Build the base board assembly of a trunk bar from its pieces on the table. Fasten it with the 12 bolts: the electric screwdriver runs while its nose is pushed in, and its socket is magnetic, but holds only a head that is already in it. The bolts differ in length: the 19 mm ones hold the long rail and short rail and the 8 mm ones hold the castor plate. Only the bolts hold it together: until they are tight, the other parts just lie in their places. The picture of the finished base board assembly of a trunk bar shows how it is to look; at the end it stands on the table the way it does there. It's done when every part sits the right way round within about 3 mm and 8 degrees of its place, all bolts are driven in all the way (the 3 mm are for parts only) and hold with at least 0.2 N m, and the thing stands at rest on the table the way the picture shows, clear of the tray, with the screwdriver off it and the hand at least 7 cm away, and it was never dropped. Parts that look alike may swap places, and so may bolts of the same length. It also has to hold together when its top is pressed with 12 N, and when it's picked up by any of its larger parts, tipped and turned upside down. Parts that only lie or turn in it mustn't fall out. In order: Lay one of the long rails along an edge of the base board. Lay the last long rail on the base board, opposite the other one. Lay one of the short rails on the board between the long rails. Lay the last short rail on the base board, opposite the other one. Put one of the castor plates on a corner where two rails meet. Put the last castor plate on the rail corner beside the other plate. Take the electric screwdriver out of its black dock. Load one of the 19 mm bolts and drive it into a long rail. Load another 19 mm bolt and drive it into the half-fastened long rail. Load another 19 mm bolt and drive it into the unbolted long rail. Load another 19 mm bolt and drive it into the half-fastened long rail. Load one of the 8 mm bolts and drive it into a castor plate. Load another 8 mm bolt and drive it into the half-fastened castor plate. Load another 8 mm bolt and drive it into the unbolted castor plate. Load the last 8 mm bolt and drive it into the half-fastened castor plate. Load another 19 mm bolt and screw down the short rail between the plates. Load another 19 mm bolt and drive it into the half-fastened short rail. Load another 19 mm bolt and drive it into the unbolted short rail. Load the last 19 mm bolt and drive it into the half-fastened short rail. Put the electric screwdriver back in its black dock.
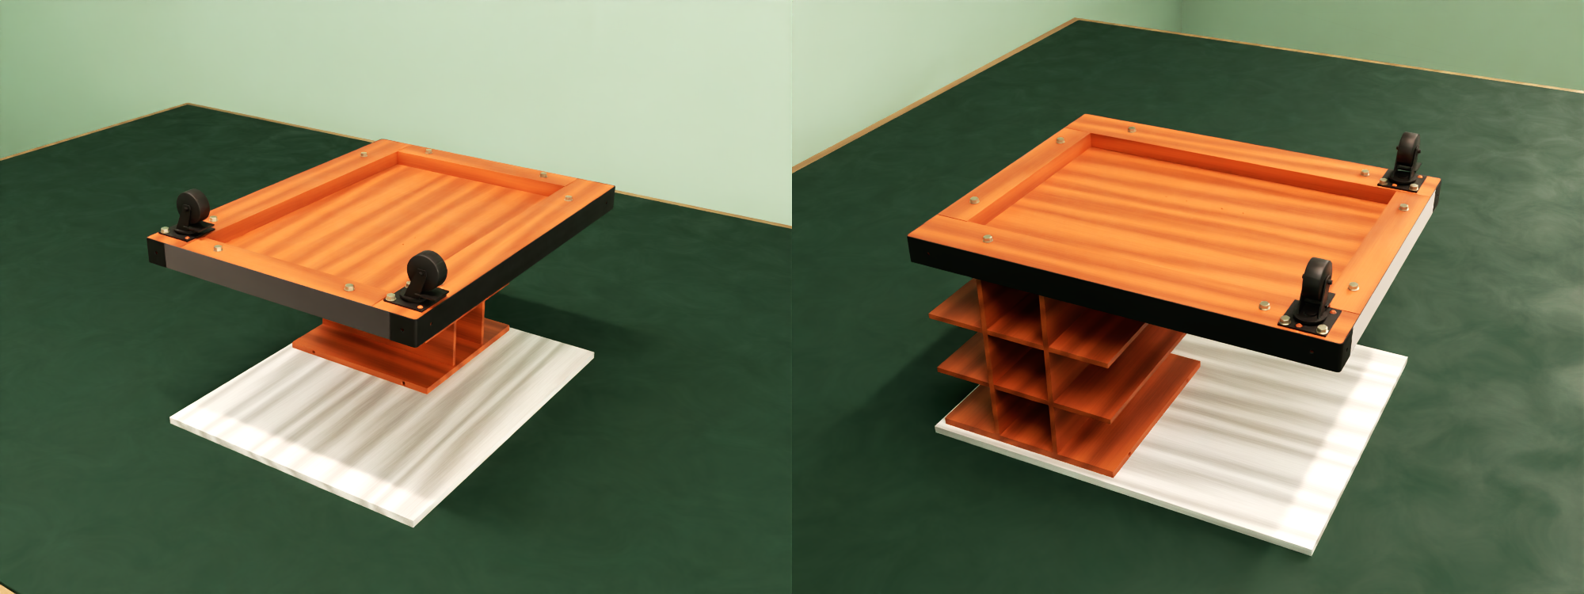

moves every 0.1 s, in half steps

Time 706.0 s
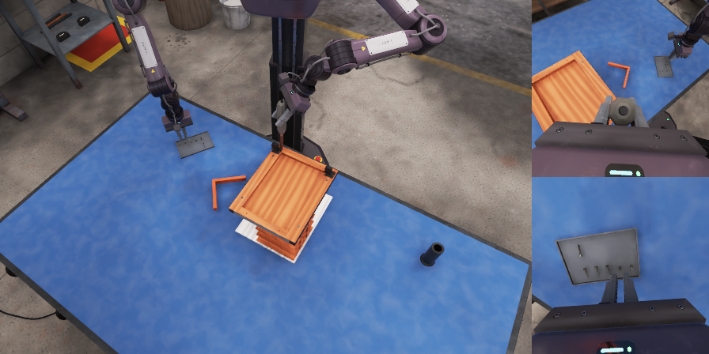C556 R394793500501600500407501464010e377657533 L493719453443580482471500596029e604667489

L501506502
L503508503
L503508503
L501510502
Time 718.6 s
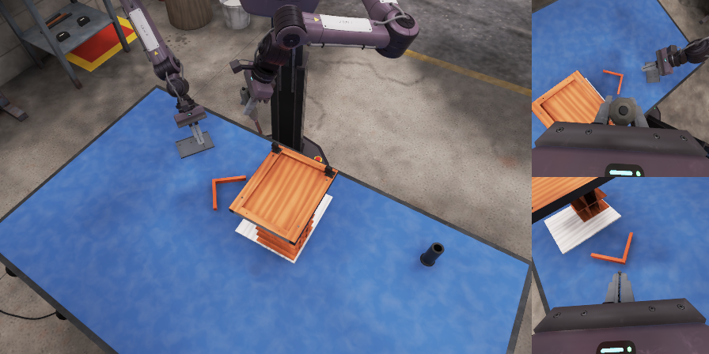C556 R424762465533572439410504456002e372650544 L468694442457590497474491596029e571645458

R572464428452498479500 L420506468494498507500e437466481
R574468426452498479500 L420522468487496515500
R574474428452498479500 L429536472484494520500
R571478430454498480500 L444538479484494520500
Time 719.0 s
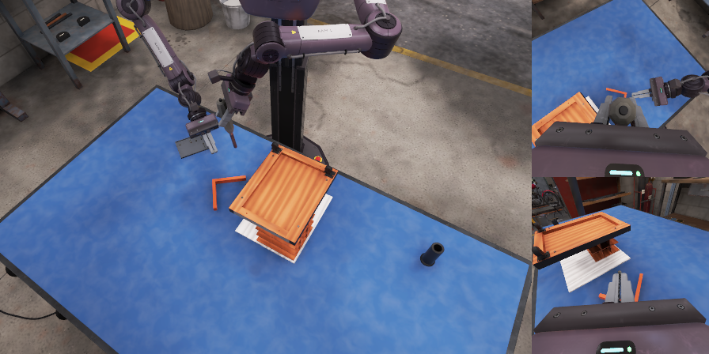C556 R439756449543541420411502454002e378663537 L450700435448585488472496596029e560643456

R565482438459498483500 L462536488487494515500
R551490449471500487500e559560463 L478532496491496510500
R535498460481500492500 L492530500
R524502470 L499528502
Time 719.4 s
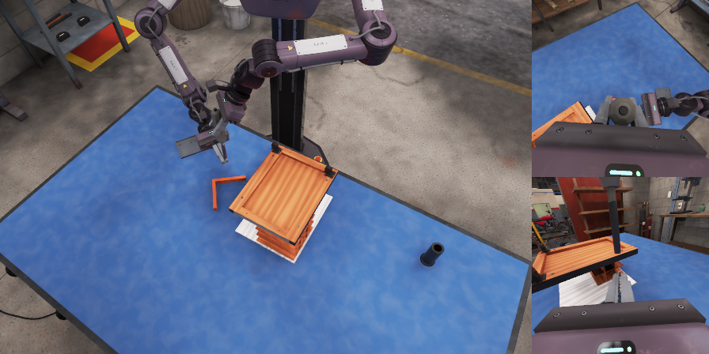C556 R449754438546521414412500453002e390676530 L446708434444581483470500595029e559649457

R515502479 L503520503499500502500
R508502488 L503510503
hold
R504500501
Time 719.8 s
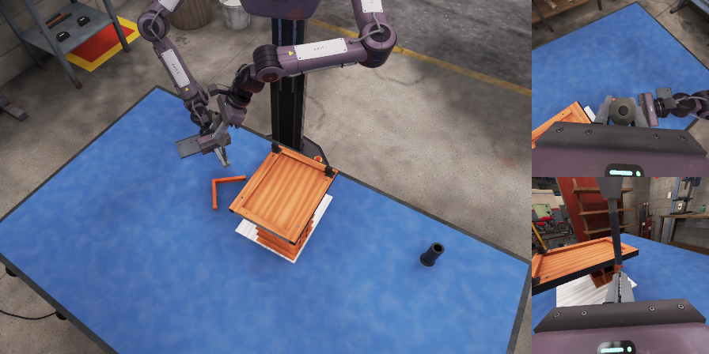C556 R450755435546521414412500453002e392678528 L445711434443581483470500595029e559651458

hold
L504498501
L504498501
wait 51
L503498503
L503506503
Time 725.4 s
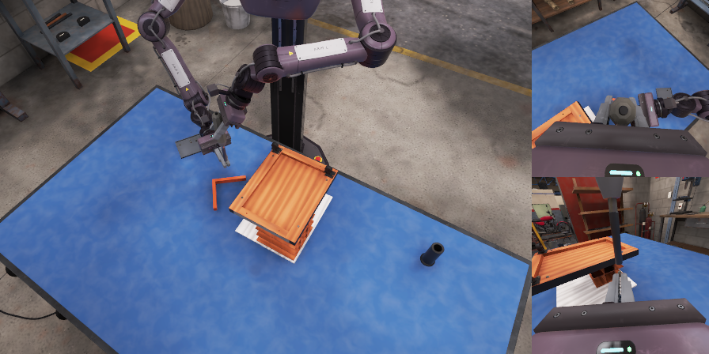C556 R450755435546521414412500453002e392678528 L446711434443581483470500595029e559652458

L503514503
L503514503
L503508503
L503504503
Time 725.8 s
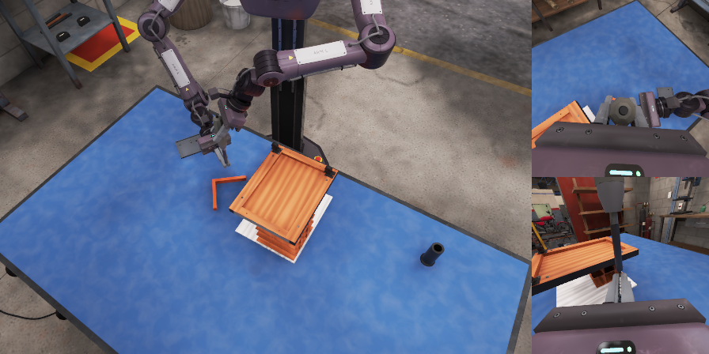C556 R450755435546521414412500453002e392678528 L446714434443581483470500595029e559653459

R503496503
L503498503
L503498503
L503500503
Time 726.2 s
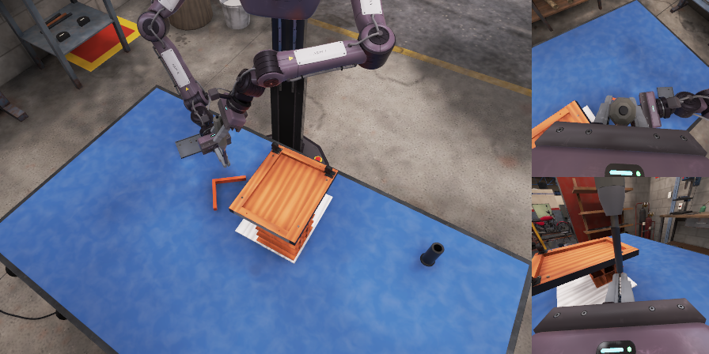C556 R450755435546521414412500453002e392678528 L446715434443581483470500595029e559653459

hold
L504500501
L504500501
R502496501
hold
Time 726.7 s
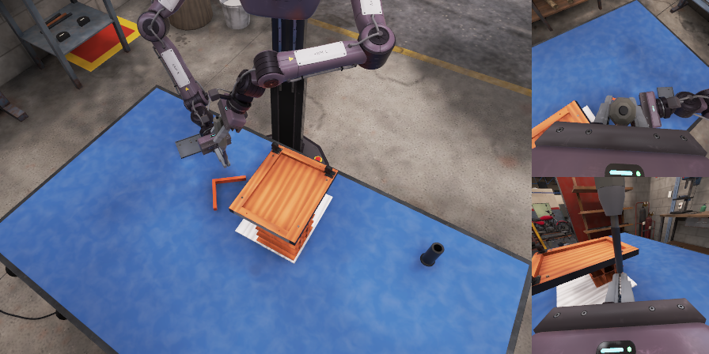C556 R450755435546521414412500453002e392678528 L446715434443581483470500595029e559654459

hold
hold
hold
hold
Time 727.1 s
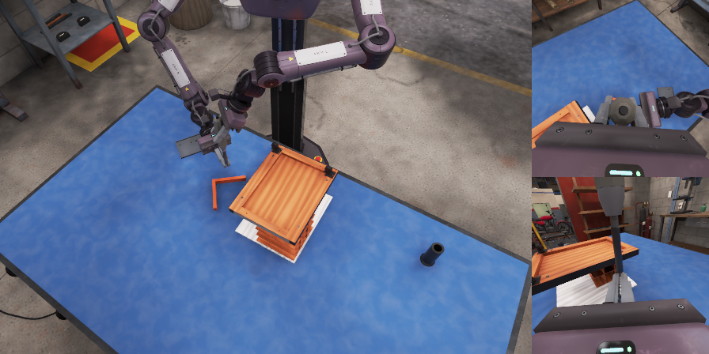C556 R450755435546521414412500453002e392678528 L446715434443581482470500595029e559654459

hold
hold
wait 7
L503502503
L503506503
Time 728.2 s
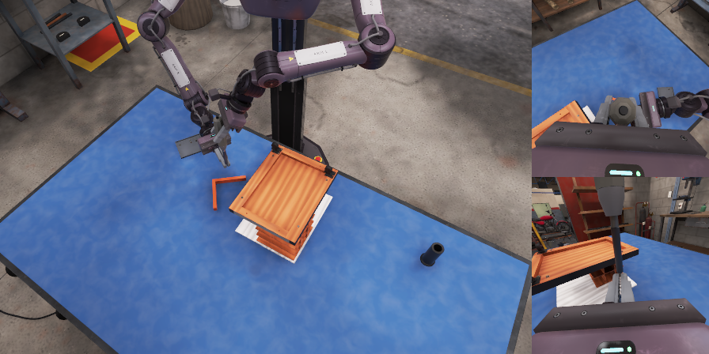C556 R450755435546521414412500453002e392678528 L446715434443580482470500595029e559654459

R501496502498500499507 L503508503
L503508503
R504494501 L503508503
L504508501
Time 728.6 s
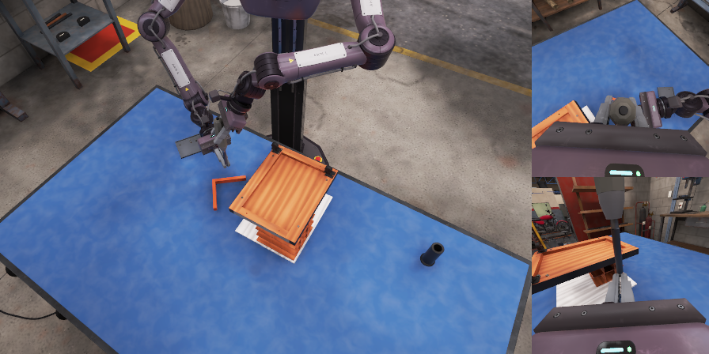C556 R450756435546522414412500453002e392678528 L446717434443580483470500595029e559654459

R504492501497500497500
R502492501495500496500
R504492499489500495500
R504492499482500490500
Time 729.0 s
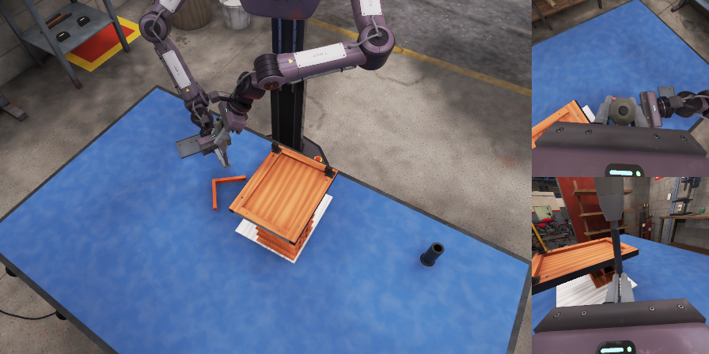C556 R450756435546520414412500453002e394680528 L446717434444581482470500595029e559654459

R504492499478500489500
R504492499478500489500
R502492501484500491500
hold
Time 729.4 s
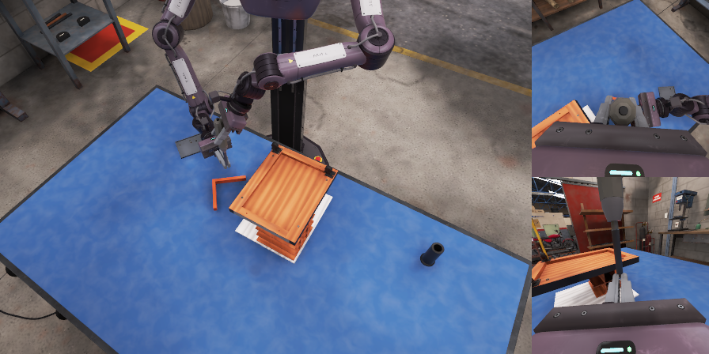C556 R451755435547503412412500453003e402688529 L446717434444581482470500595029e559654459

hold
L501498504
L501496504
R502496501 L501496502
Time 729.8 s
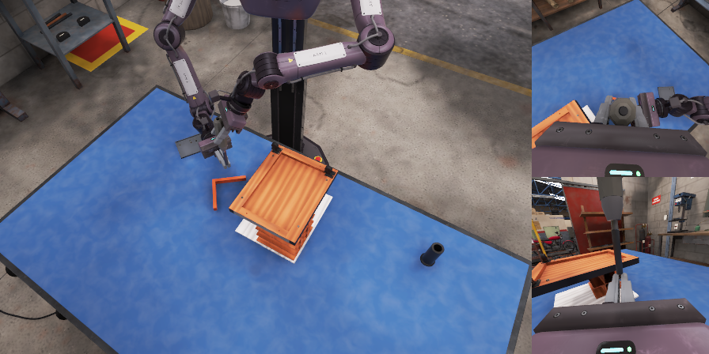C556 R450755435547502412412500453003e402688530 L446716434444581482470500595029e559654459

R503496503 L503496503
R503496503
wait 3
L501498502
hold
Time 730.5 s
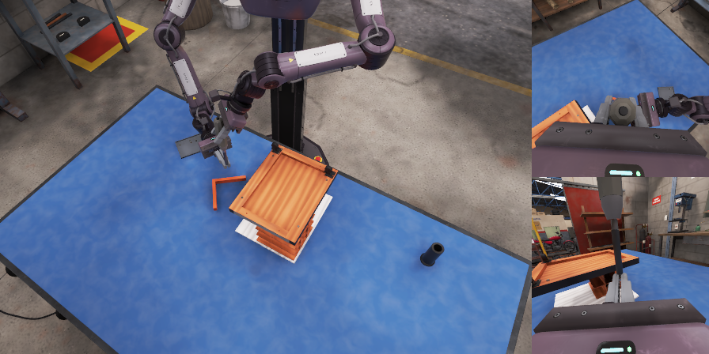C556 R450755435547502412412500453002e402688529 L446716434444581482470500595029e559654459

hold
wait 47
R502498501499500502514
R502498501499500502507
hold
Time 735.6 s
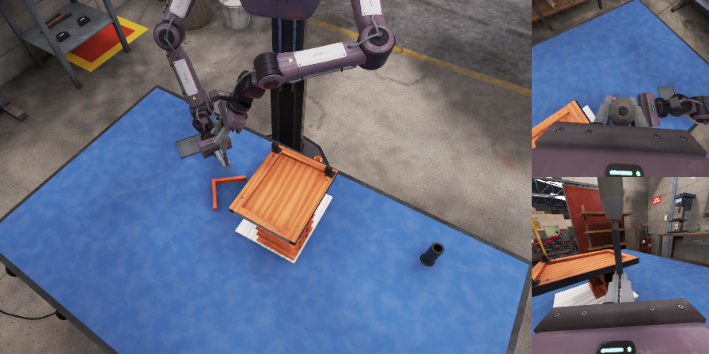C556 R450755435547502412412500453002e402688529 L446716434444581482470500595029e559654459

R503496503
hold
hold
R501498504
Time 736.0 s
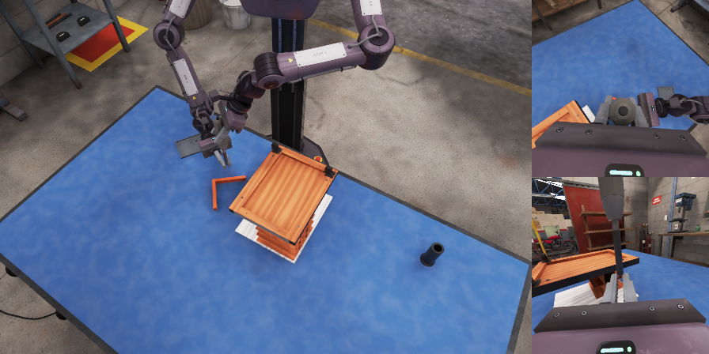C556 R451755435547502412412500453009e402688529 L446716434443581483470500595029e559654459

R494498513
R486500525502502501500
R471504541510504507500
R459508554523504515500
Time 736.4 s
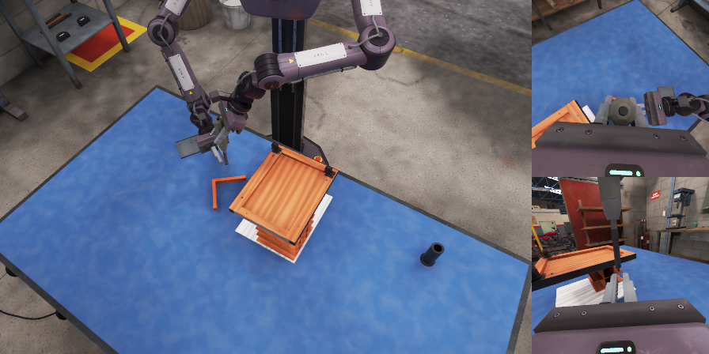C556 R446756441545509411411499455009e397685532 L446716434443581483470500595029e559654459

R444514562535508523500
R437520571543510530500
R434522574547508531500
R432524572550508530503e446416528 L506492502
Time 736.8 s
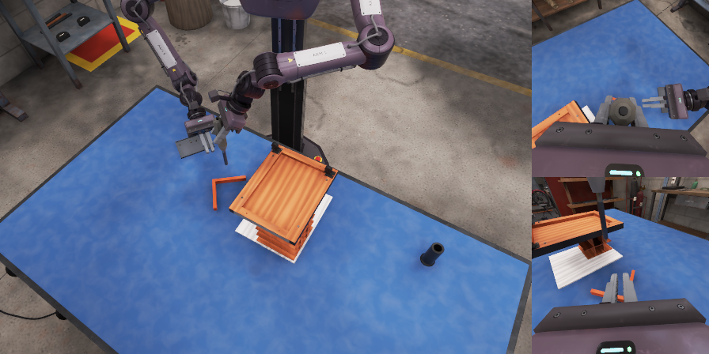C556 R431760456533546418409494460009e380667539 L445716434443581483470500595029e559654459

R432526572548508527503 L508484500
R430528573549508525503 L519474499
R430532573549508523503 L545470497e534480498
R431534571550506521503 L571470494
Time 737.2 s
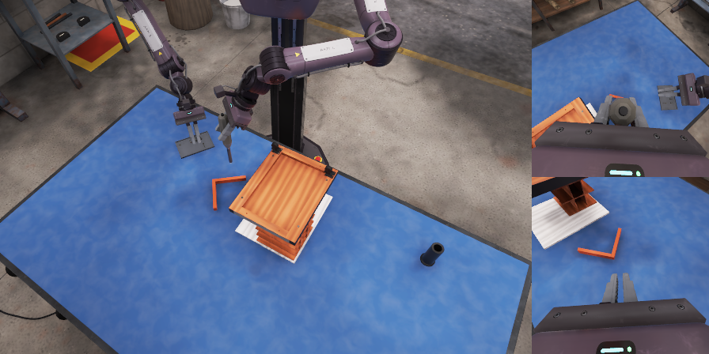C556 R415767472517578440408491462009e372653546 L452711433444581482470500595029e563652459

R433538570551504519503 L590470492
R432540567549504517503 L598468488
R430540565550502515503 L600470488
R432542565548500513503 L598474488
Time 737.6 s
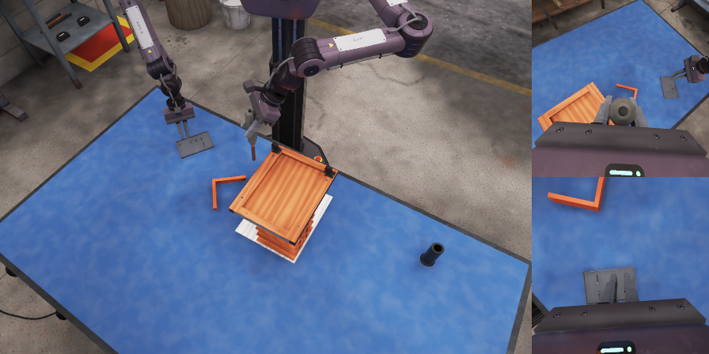C556 R400776487506596472408494461012e371649546 L473705430443580482470500595029e582648463

R435542564547498512497e510510453 L598478488e574476531
R443542556541498508500 L599480490
R462544535529500507500 L601484491
R482548520517500505500 L602488489
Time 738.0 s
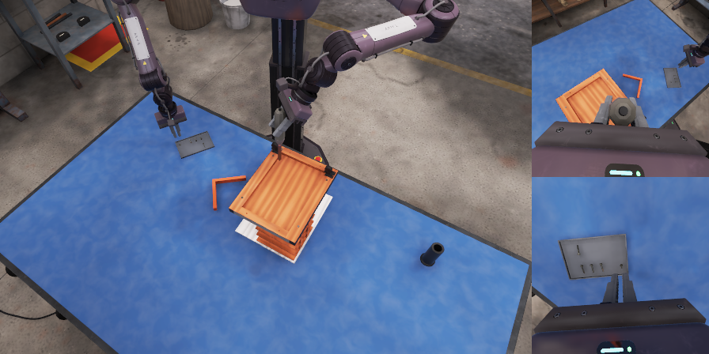C556 R390786497500600498409499459007e373652538 L494702427443581482470500595029e599644472

R495542509 L602492489
R499532504 L601496491
R501520502 L600500488
R502510501 L598502488e539480545
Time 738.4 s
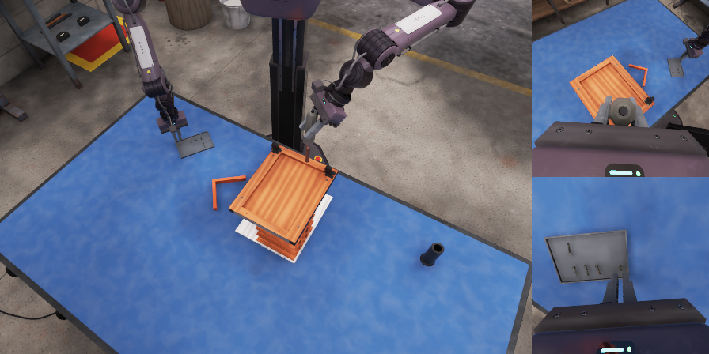C556 R389793498500600500409500459007e376657534 L516701424443580483470500595029e611640484

L597506490
L588510491
L569520494
L547530495
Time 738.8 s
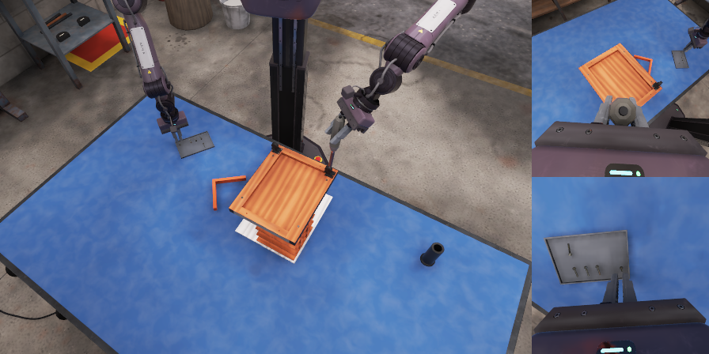C556 R389793498499600500409499459007e377658533 L533705422443580483470500595029e618637493

L523542499
L506546500
L501536502
L501518504
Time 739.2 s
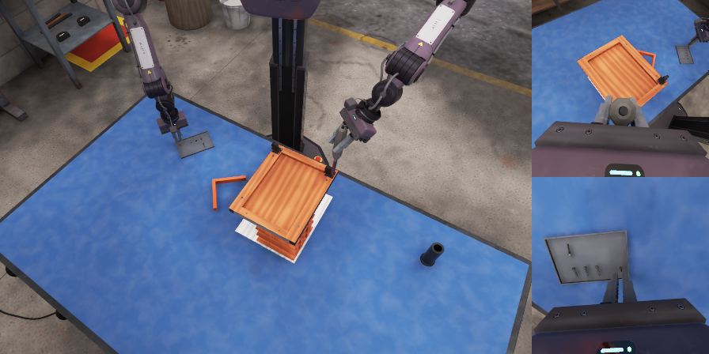C556 R389793498499600500409499459007e377657533 L535714421443581483470500595029e618639493

L501508504
hold
hold
L499498502
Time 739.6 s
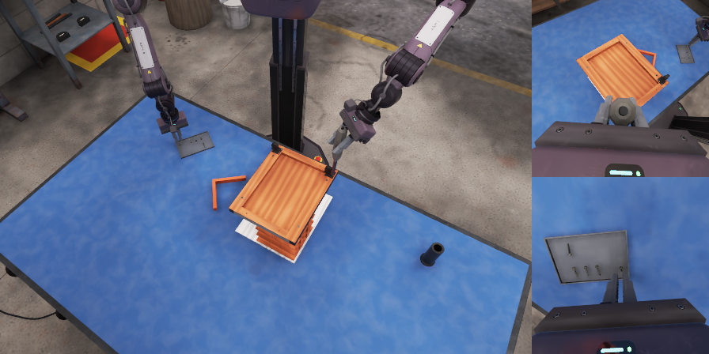C556 R389793498499600500409499459007e377657533 L535715422443581483470500595029e618639493

hold
hold
hold
hold
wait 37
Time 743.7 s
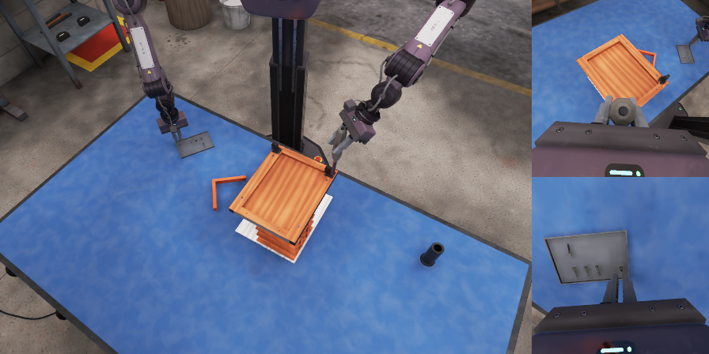C556 R389793498499600500409499459007e377657533 L535716422443581483470500595029e617639493

hold
hold
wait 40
L501500502
L501508502
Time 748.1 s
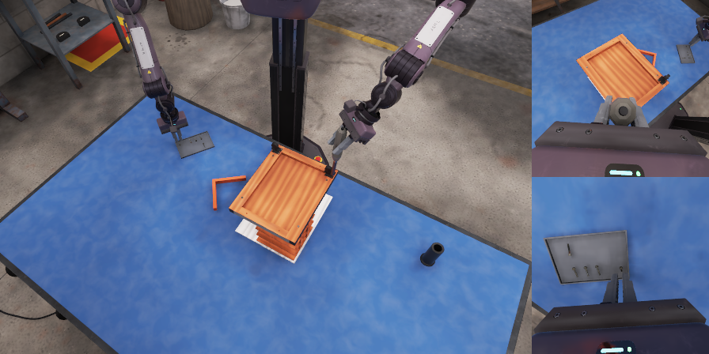C556 R389793498499600500409499459007e377657533 L535716422443581483470500595029e617639493

L501512502
L501508502
L501504504
L501502504
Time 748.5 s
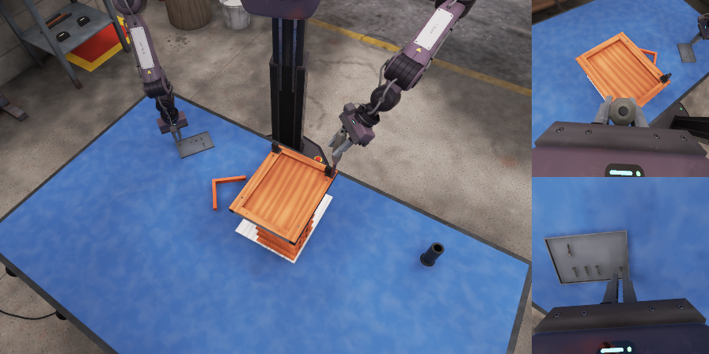C556 R389793498499600500409499459007e377657533 L535718422443581483470500595029e617640492

L501502504
L503500505
hold
L499496504
